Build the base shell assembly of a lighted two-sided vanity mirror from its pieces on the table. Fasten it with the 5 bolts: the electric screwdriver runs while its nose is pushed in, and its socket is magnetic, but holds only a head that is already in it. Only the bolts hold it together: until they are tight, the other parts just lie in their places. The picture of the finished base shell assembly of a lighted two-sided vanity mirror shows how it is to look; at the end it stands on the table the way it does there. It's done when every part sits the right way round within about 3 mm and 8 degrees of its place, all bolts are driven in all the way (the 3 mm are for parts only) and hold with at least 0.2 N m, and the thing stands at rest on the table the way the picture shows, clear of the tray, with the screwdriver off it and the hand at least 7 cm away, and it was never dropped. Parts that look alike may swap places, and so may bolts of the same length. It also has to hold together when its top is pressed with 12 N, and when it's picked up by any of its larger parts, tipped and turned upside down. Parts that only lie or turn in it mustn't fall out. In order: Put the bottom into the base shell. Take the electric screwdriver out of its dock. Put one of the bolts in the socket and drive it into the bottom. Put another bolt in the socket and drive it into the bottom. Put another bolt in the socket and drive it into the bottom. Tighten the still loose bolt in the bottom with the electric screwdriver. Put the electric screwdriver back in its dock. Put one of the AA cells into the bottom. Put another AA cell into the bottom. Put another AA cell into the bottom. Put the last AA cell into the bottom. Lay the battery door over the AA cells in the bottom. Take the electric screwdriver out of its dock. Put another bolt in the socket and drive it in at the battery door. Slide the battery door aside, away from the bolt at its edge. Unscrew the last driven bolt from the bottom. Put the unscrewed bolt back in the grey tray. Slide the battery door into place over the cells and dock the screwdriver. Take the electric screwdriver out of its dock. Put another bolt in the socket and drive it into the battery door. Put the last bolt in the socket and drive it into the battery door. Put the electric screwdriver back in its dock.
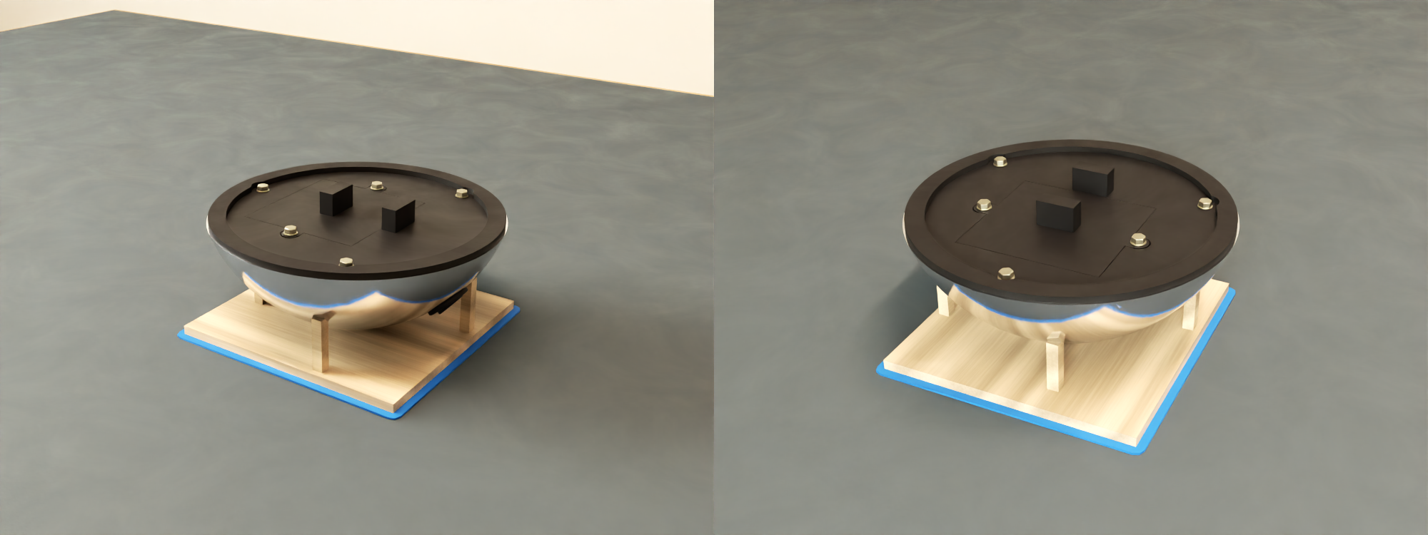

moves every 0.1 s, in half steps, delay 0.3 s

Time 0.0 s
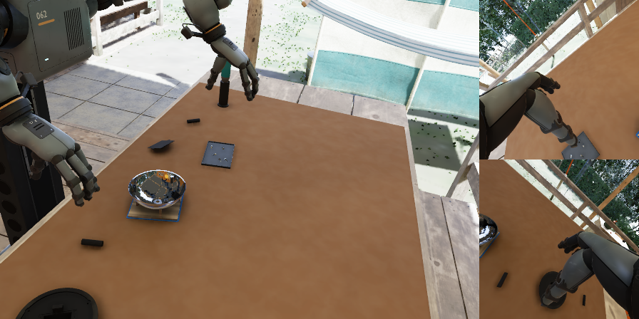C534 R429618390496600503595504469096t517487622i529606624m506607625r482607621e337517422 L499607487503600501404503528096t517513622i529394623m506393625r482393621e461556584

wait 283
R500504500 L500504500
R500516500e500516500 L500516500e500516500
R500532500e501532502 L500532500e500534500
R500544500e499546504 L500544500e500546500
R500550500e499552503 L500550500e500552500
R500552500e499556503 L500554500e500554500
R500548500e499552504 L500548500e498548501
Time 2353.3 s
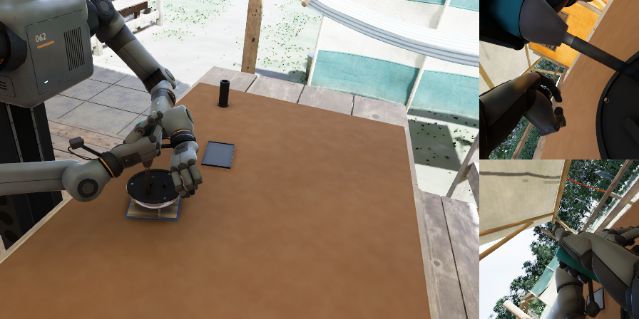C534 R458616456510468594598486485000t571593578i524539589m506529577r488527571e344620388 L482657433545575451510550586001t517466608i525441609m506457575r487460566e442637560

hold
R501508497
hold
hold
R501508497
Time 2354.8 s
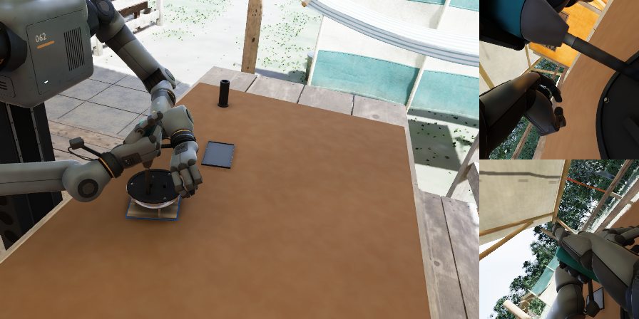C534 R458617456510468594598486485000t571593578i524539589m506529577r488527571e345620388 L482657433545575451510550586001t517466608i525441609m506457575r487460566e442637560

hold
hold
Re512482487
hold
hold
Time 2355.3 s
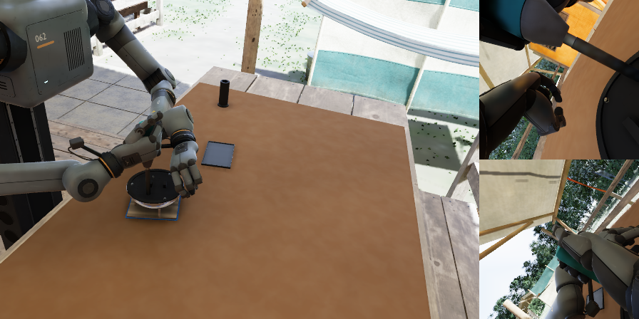C534 R458617456510469594598485485000t571593578i524539589m506529577r488527571e345620388 L482657433545575451510550586001t517466608i525441609m506457575r487460566e442637560

hold
hold
hold
hold
R501506496
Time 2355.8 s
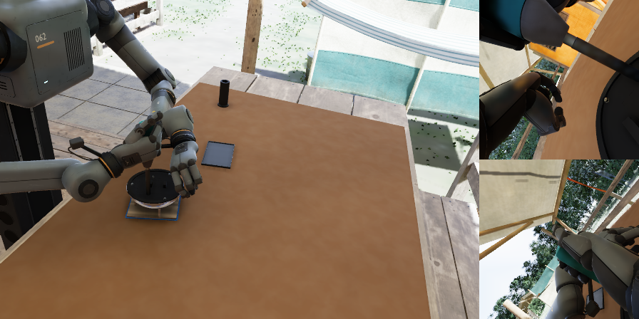C534 R458617456510469594598485485000t571593578i524539589m506529577r488527571e346617386 L482657433545575451510550586001t517466608i525441609m506457575r487460566e442637560

R501502496
R501500497
R501500497
R501498497
R501494497
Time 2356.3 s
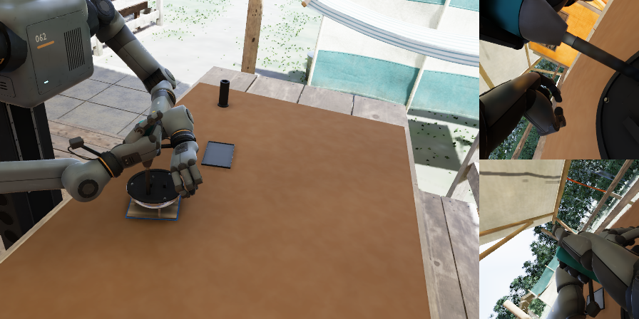C534 R458616456510468594598486485000t571593578i524539589m506529577r488527571e346617386 L483657433545575451510550586001t517466608i525441609m506457575r487460566e442637560

R501492497
R500486500
R498480501
R498484501
R499492503 L498500501
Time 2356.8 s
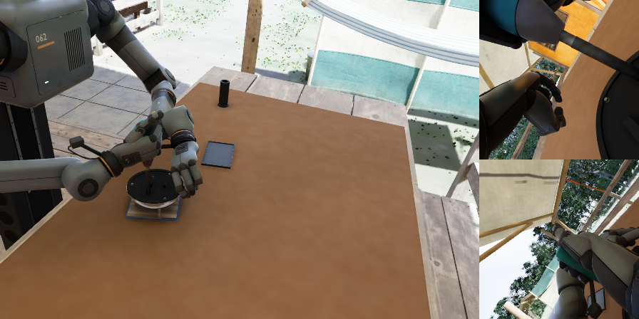C534 R458615455510467594598487485000t571593578i524539589m506529577r488527571e346617386 L483657433545575451510550586001t517466608i525441609m506457575r487460566e442637560

hold
hold
hold
hold
hold
hold
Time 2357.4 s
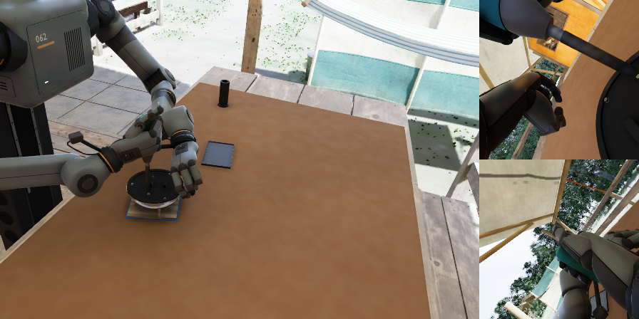C534 R458612456510467594598486485000t571593578i524539589m506529577r488527570e345616386 L483657433545575451510550586001t517466608i525441609m506457575r487460566e442637560

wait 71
R500496500
R498488501
R499478503496498499500
R498474505
R498476505
R499486503
hold
hold
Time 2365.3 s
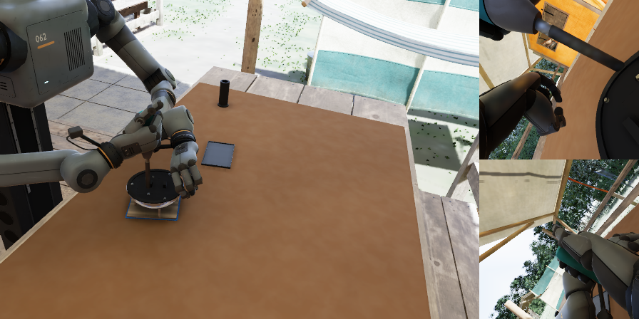C534 R458609456509468594598486486000t571593578i524539589m506529577r488527570e345614385 L483657433545575451510550586001t517466608i525441609m506457575r487460566e442637560

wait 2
R498496501
R500484500
R500468500
R498460501
R499460503
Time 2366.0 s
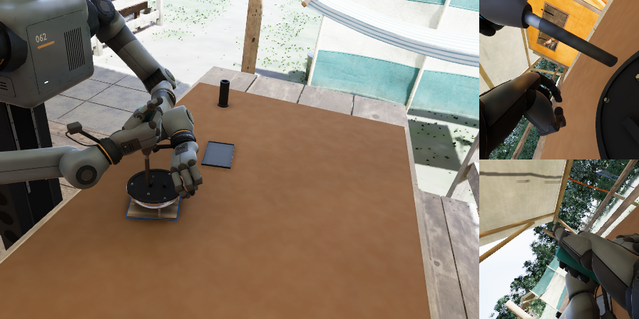C534 R458607456509468594598486486000t571593578i524539589m506529577r488527570e345614385 L483657433545575451510550586001t517466608i525441609m506457575r487460566e442637560

R499470503
hold
R500496500
hold
hold
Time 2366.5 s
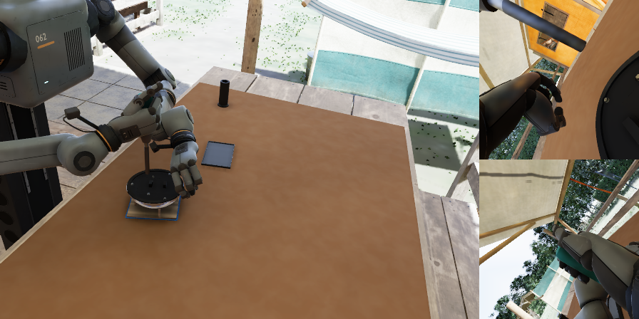C534 R458598456509469595598486486000t571593578i524539589m506529577r488527570e344612384 L483657433545575451510550586001t517466608i525441609m506457575r487460566e442637560

hold
L501500502 B500500502
R502498506 L503500508 B500500508
R507498514498496501500 L510500516500498500500 B500500518
R511498526498494501500 L517500530500494500500 B500500529
R515500531498492501500 L520500539500492500500 B500500539
R514500533497492499500 L519498540500490500500 B500500547
R511498530497492499500 L518498538500492500500 B500500554
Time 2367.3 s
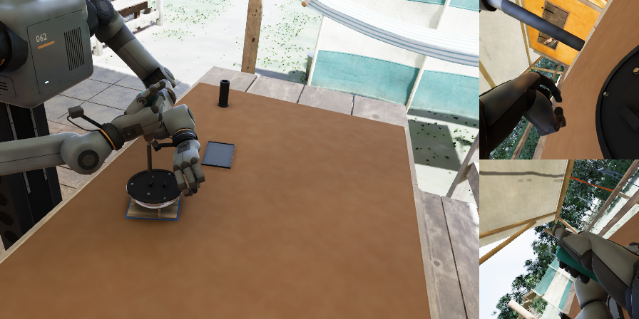C534 R460598461504468595599486491000t571593578i524539589m506529577r488527570e352613384 L486657439547575453506550586001t517466608i525441609m506457575r487460566e439637567

R508498527498492501500 L512498534500494500500 B500500560
R506498523498494501500 L510500533500494500500 B500500566
R504496522498494501500 L506500530500494500500 B500500571
R501498521 L503498527500494500500 B500500575
R500498519497496499500 L502500523500494500500 B500500580
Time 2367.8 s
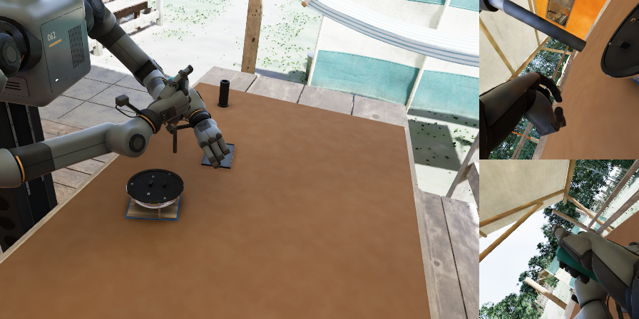C534 R468599487482469593598486514000t571593578i524539589m506529577r488527570e379615386 L499657472557575466486550585001t517466608i525441609m506457575r487460566e426638584

R499498515497496499500 L500500519 B500500581
R500498511 L498498513499498498500 B500500582
R498498507498498501500 L498498507 B500500583
L497500503500498500500 B500500581
R497498499 L499498498 B500500578
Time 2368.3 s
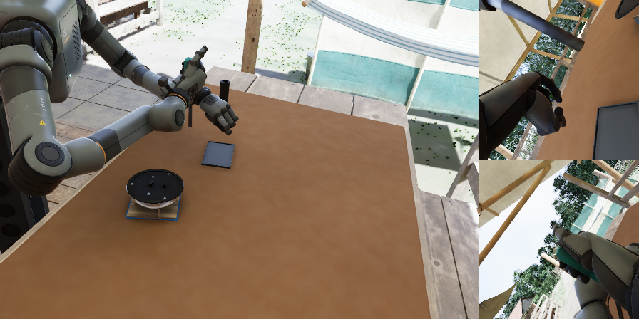C534 R469598524452469582588486545000t571593578i524539589m506529577r488527570e417616399 L503657520565575486458550576001t517466608i525441609m506457575r487460566e399638602

R500498494499502498500 L502498493500502500500 B500500575
R502498489499504498500 L504498488 B500500571
R503498486500504500500 L505500483500504500500 B500500565
R505498483500504500500 L507500478500504500500 B500500558
R508498482499506498500 L510500475500504500500 B500500551
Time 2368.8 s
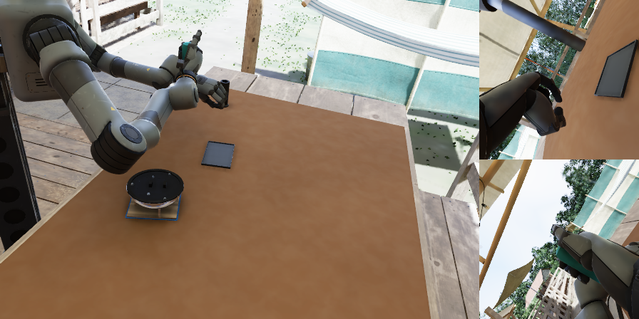C534 R459598556430469564570486570000t571593578i524539589m506529576r488527570e447616422 L493657562566575506438550560001t517466608i525441609m506457575r487460566e368638610

R512498479499506498500 L513498472500506500500 B500500542
R513498476500506500500 L516498469502508499500 B500500534
R514498474500506500500 L520500465500508500500 B500500525
R514498474499508498500 L520500465500508500500 B500500516
R516498473499508498500 L519498464500508500500 B500500507
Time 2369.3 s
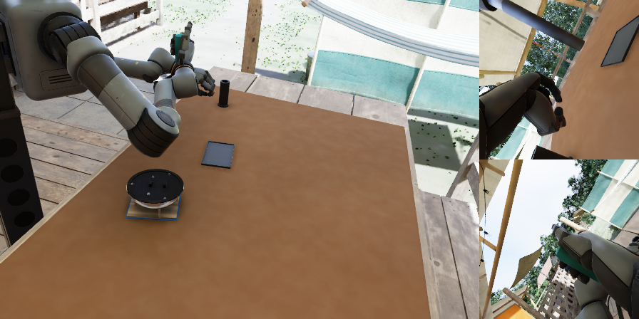C534 R450598573420469552558486580000t571593578i524539589m506529576r488527570e461615438 L482657584564575517428550548001t517466608i525441609m506457575r487460566e351638609

R514498474500508500500 L519498464500508500500
R511498477500506500500 L515500471500506500500
R508500487500504500500 L510500481500504500500
R502498495 L506498492
hold
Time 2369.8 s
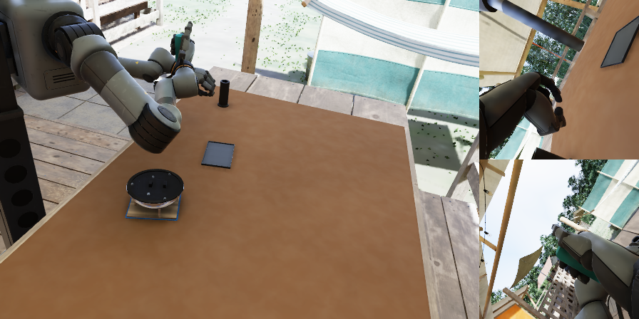C534 R451598571421469553559486579000t571593578i524539589m506529576r488527570e460612436 L483657582564575516429550550001t517466608i525441609m506457575r487460566e352637608

R498498501499500498500 L498500501
hold
hold
hold
hold
hold
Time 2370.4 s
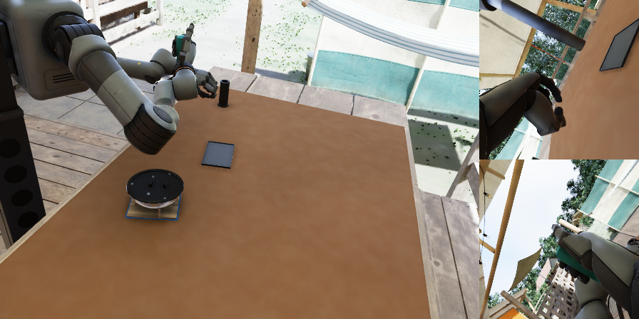C534 R452598569422469555561486578000t571593578i524539589m506529576r488527570e459612434 L485657579565575515430550551001t517466608i525441609m506457575r487460566e354637607

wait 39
R500496500 L498496501
R502482506499502498500 L491486510500494500500
R505466515496506495500 L481474524500490500500
R511458532495512491500 L467468537500488500500
R521458548494518489500 L459462551500486500500
R534464564494520489500 L449462565500484500500
R544468576494520489500 L443462573500482500500
R550472582495518491500 L439462579500482500500
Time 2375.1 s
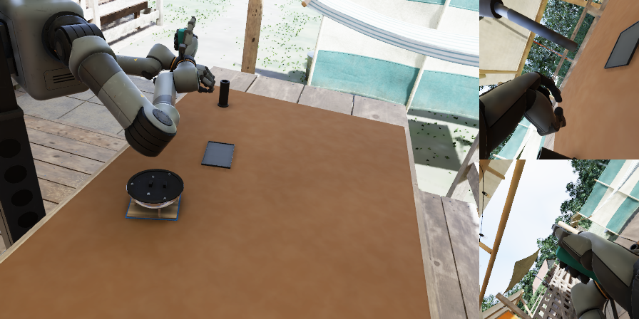C534 R454593572424472559564485575000t571593578i524539589m506529576r488527570e459615436 L481652584564575519427550547001t517466608i525441609m506457575r487460566e350637608

R552478586495514493500 L440462581500484500500
R551484590 L440462581500484500500
R551490590 L439462579500482500500
R552498592499498504500 L439466579501482502500
R548506593501492508500 L441468578501482502500
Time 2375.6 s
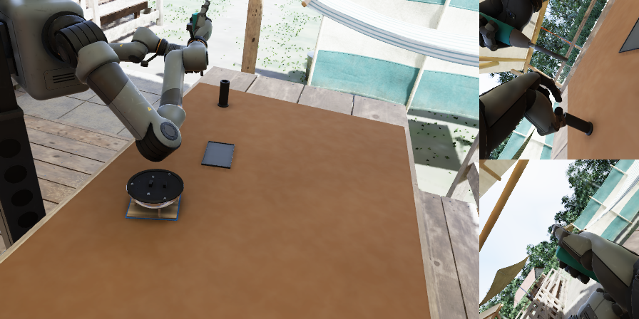C534 R467585596432480571574482565000t571593578i524539589m506529576r488527570e462632464 L464641606560575529421551534001t517466608i525441609m506457575r487460566e331633615

R546516592501484510500e573398574 L445470573500484500500
R547524583504480511500 L452474562500486500500
R549532565504478511500 L459478553500486500500
R545538548503480509500 L467480544502488499500
R534542530502488506500 L475486532502488499500
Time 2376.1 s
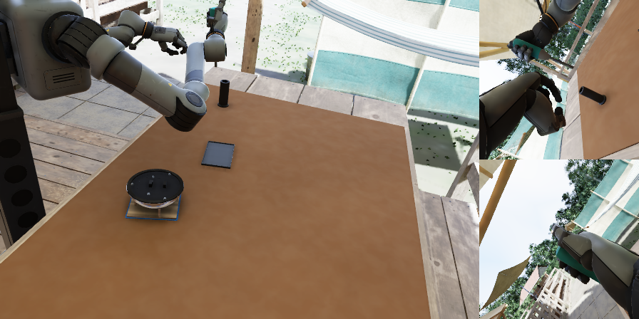C534 R478585618428475565569485570000t571593578i524539589m506529576r488527570e475617482 L449633624555575537416550522001t517466608i525441609m506457575r487460566e318627618

R521542516 L483490519500490500500
R511536507 L492494507500494500500
R505526502
R503514501
hold
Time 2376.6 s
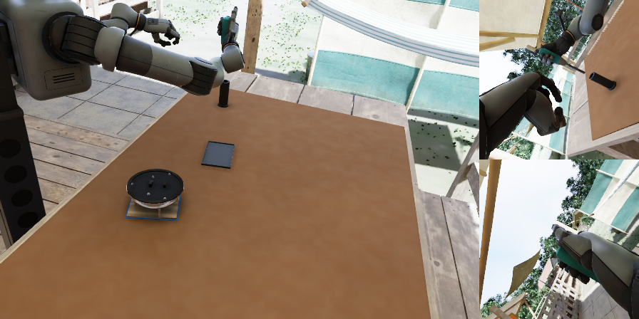C534 R487596631422467553560487579000t571593578i524539589m506529576r488527570e479604500 L441628635551575543415551513001t517466608i525441609m506457575r487460566e312624618

hold
hold
R499498498
hold
hold
hold
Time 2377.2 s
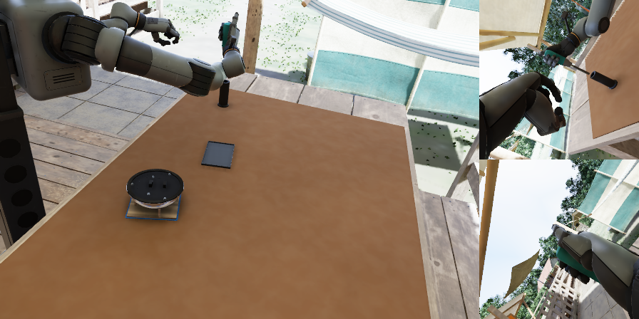C534 R488600631422467554560487579000t571593578i524539589m506529576r488527570e478606502 L441628635550575544415551512001t517466608i525441609m506457575r487460566e312624618

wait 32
R497500499
R499504498
R499508498
R499510498
R499510498
R501508497
R501508496
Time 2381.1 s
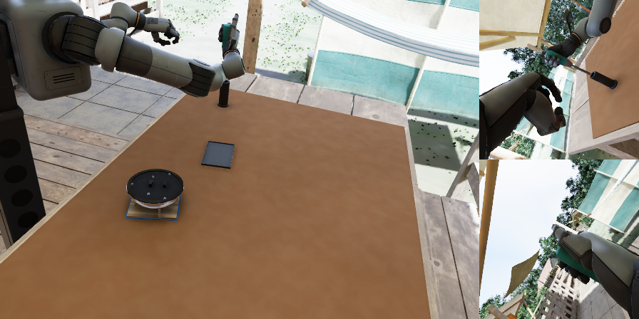C534 R488602631422467554560487579000t571593578i524539589m506529576r488527570e478606502 L441628635550575544415551512001t517466608i525441609m506457575r487460566e312624618

R499510496
R499510498
R499508498
R499508498
hold
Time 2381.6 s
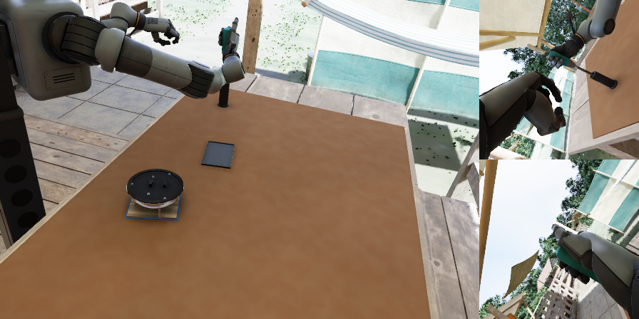C534 R489605630422467554560487579000t571593578i524539589m506529576r488527570e477608502 L441628635550575544415551512001t517466608i525441609m506457575r487460566e312624618

hold
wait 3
R498500501
R498520501
R498546501
R500562500
